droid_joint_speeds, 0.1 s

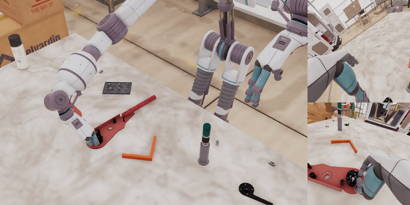R joints 70 15 -61 37 92 -77 -67, 778 -89 781, -28 -5 -96, 13 99 -9, 0, tips 24 45 133, 28 71 134, 9 56 79. L joints 34 79 11 112 78 -89 19, 556 551 1314, 0 0 -100, -100 0 0, 119, tips 21 13 152, 30 -130 154, 6 -130 154. Torso joints 544. Base. Camera 1337 900 1970, -52 -54 -66, -70 71 -3

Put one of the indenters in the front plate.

[0.00, -0.03, 0.00, -0.06, 0.00, 0.00, -0.03, 1.00, 0.000, 0.000, 0.000, 0.000, 0.000, 0.000, 0.000, 0.000, 0.000, 0.00, 0.00, 0.00, 0.00, 0.00, 0.00, 0.00, 0.00, 0.000, 0.000, 0.000, 0.000, 0.000, 0.000, 0.000, 0.000, 0.000, 0.000, 0.000, 0.000, 0.00]
